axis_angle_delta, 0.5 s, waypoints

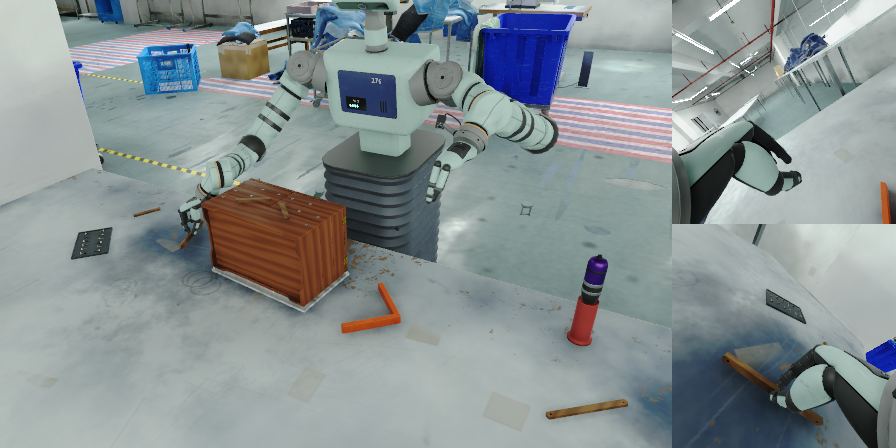R 561 -333 22, 14 3 -99, 24 -97 0, 0, tips 13 33 104, 14 46 106, 5 38 53. L 605 400 316, 30 -24 -92, -95 -7 -29, 6, tips 13 -26 104, 13 -52 105, 5 -36 62. Base. Camera 1434 701 750, -74 -46 -49, -51 86 -4

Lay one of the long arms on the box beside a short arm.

right position: -0.1 0.0 3.1; rotation: -0.02 0.01 1.00 6.2; gripper: 0.0; thumb: 0.3 1.1 -0.4; index: 0.1 -1.1 -0.4; middle: 0.0 0.0 0.0
left position: 0.0 0.0 0.0; gripper: 0.5; thumb: 0.0 0.0 0.0; index: 0.0 0.0 0.1; middle: 0.0 0.0 0.0
base: 0.0 0.0 0.0
